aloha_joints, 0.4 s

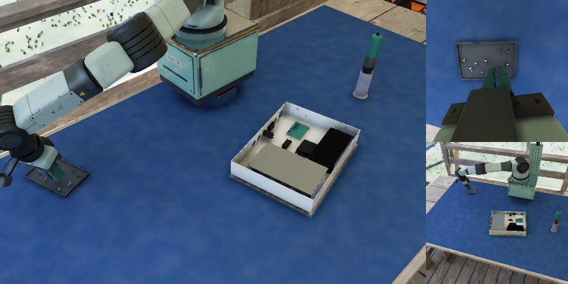R joints 56 86 -58 64 -124 -76 -48, 55 -573 46, -15 28 -95, 88 48 1, 12. Camera 876 -760 830, -55 49 -68, 67 74 0
[0.976, 1.494, -1.017, 1.122, -2.171, -1.330, -0.836, 0.13]

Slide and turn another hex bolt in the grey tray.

[0.954, 1.411, -0.987, 1.358, -2.080, -1.098, -1.268, 0.13]
